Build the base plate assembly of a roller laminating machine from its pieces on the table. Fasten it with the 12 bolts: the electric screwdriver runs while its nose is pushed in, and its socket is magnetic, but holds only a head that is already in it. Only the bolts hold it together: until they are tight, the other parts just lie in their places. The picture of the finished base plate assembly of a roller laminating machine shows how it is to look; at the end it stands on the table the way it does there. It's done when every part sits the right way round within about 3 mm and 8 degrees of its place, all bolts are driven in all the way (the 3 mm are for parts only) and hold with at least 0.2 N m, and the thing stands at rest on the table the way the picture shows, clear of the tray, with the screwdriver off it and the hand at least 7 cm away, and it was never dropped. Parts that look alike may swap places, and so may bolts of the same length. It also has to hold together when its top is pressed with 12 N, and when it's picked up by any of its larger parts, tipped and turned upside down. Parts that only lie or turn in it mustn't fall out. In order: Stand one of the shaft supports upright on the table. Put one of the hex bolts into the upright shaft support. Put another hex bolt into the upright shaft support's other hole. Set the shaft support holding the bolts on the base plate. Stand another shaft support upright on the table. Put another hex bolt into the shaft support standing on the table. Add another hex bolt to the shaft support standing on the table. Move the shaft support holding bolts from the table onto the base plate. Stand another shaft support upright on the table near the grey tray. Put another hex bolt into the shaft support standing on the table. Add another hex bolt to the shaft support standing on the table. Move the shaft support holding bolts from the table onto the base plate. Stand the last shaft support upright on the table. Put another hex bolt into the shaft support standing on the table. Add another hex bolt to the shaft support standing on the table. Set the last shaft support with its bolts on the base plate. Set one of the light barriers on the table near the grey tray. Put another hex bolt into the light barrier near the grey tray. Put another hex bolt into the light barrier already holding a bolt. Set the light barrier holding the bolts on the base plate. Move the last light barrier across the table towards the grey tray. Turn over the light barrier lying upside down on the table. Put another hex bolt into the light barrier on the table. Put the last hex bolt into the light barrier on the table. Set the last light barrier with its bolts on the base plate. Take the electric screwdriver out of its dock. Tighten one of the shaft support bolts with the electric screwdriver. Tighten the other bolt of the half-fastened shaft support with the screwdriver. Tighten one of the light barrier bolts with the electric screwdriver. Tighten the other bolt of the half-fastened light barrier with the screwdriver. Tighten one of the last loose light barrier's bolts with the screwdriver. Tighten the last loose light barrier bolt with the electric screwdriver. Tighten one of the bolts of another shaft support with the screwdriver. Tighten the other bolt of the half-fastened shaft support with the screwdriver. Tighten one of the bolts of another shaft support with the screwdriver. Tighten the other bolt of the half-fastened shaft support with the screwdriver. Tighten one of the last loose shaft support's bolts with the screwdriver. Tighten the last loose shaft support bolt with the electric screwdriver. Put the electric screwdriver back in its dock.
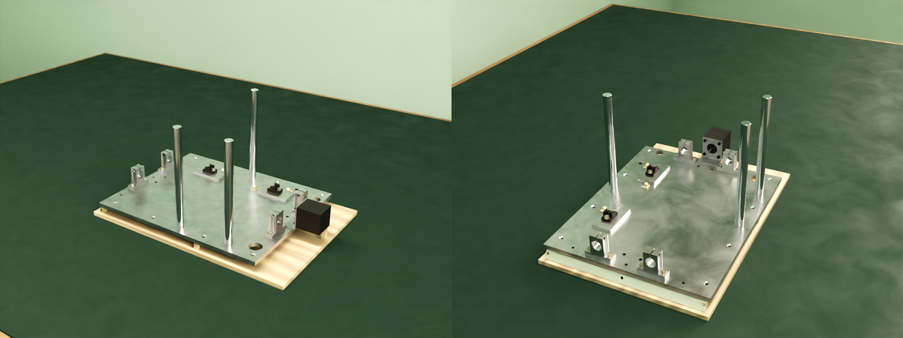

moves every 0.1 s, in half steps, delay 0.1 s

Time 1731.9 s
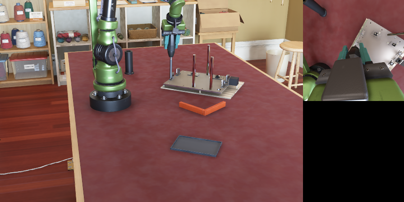C522 R522613690491592537598501521037e467525634

hold
hold
hold
hold
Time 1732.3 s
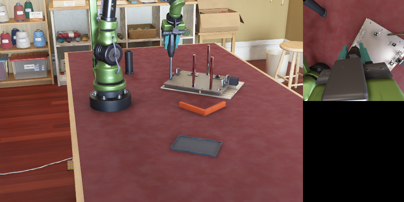C522 R522613690491592537598501521037e467525634

hold
hold
hold
hold
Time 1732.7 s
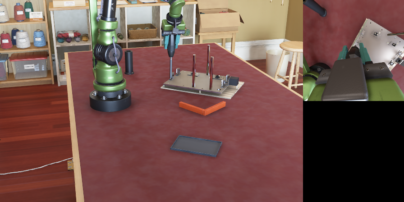C522 R522613690491592537598501521037e467525634

hold
hold
hold
hold
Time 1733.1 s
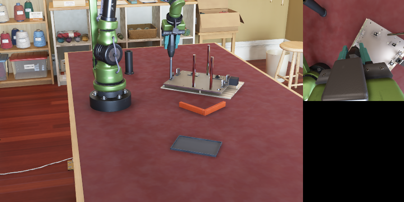C522 R522613690491592537598501521037e467525634

hold
hold
hold
hold
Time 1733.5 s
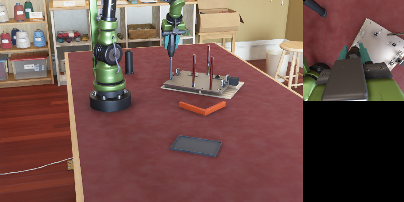C522 R522613690491592537598501521037e467525634

hold
hold
hold
hold
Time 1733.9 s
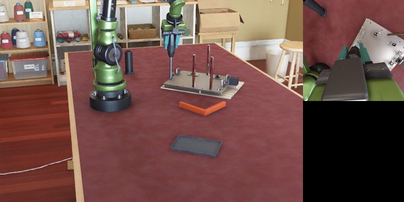C522 R522613690491592537598501521037e467525634

hold
hold
hold
hold
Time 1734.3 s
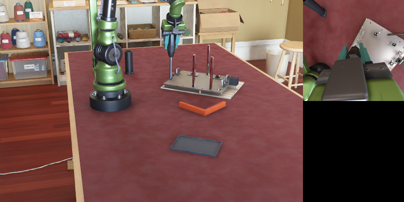C522 R522613690491592537598501521037e467525634

hold
hold
hold
R498504499
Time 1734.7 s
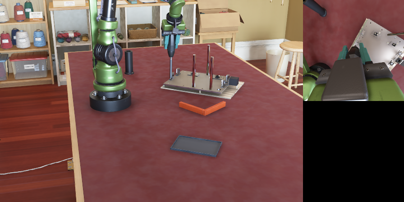C522 R522613690491592537598501521037e467525634

R497506500
hold
hold
R497506500
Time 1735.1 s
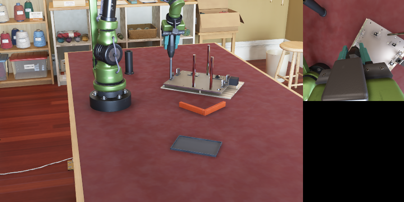C522 R522613690492592538598500521037e466525634

hold
R500506500
R500508500
hold
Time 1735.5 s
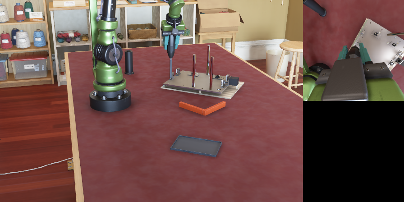C522 R522613690492592538598500521037e467525634

hold
hold
hold
hold
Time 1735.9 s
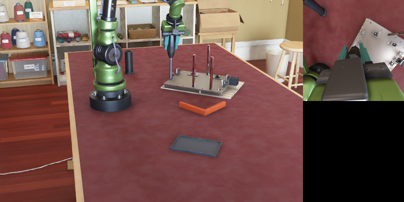C522 R522613690492592538598501521037e467525634

R497508500
hold
hold
hold
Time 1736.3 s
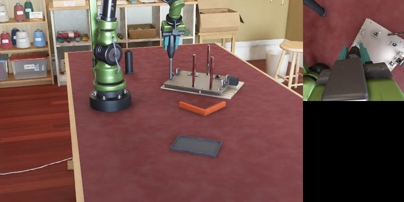C522 R522614690492592538598500521037e467525634

hold
hold
hold
R499508502
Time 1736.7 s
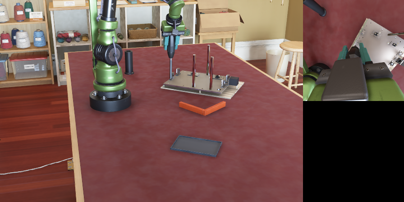C522 R522614690492592538598500521037e467525634

hold
hold
hold
hold
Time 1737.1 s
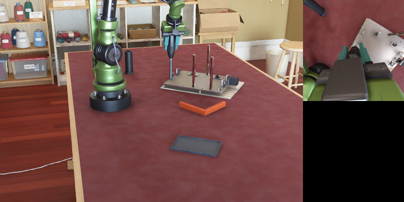C522 R522614690492592537598500521037e467525635

R498508499
hold
hold
hold
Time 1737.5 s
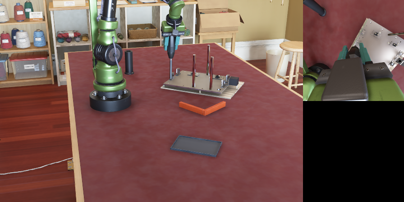C522 R522614690492592538598500521037e467525635

hold
hold
R499508502
hold
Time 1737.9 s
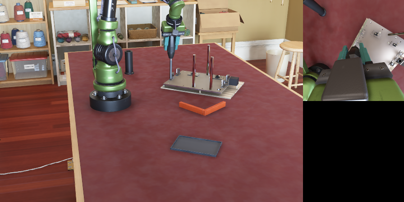C522 R522614690492592538598500520037e467525635

R497508500
hold
hold
hold
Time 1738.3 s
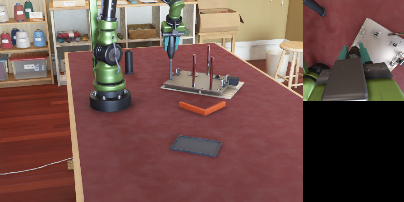C522 R522614690492592538598500520037e467525635

hold
hold
R499508502
hold
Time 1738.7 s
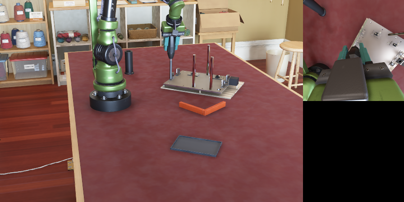C522 R522614690492592538598500520037e467525635

hold
R498508499
hold
hold
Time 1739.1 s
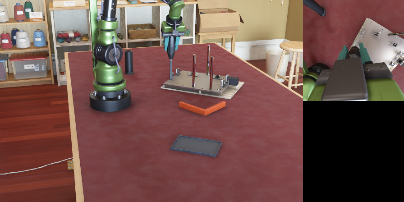C522 R522615690492592538598500521037e467525635

hold
R497508500
hold
hold
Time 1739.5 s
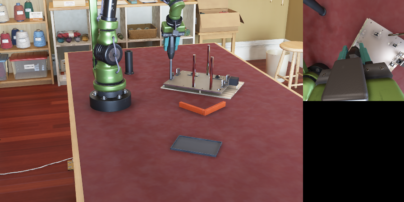C522 R522615690492592538598500521037e467525635

hold
hold
hold
hold
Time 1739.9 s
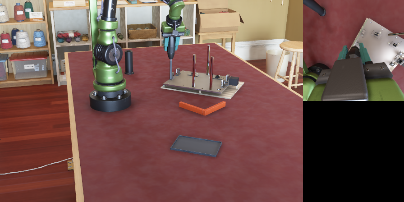C522 R522615690492592538598500521037e467525635

hold
hold
hold
hold
